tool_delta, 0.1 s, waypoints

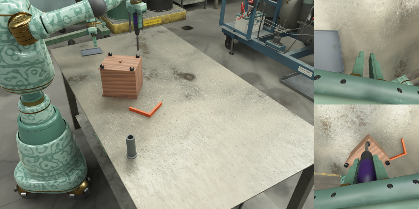R -113 575 1508, 0 100 0, 74 0 -67, 30. L -436 856 1866, 14 93 -33, 12 -35 -93, 13. Base. Camera 1711, 0 59 80, 100 1 0

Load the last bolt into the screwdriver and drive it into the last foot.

R500500499500500499470 L488459505519492530500 B500500500
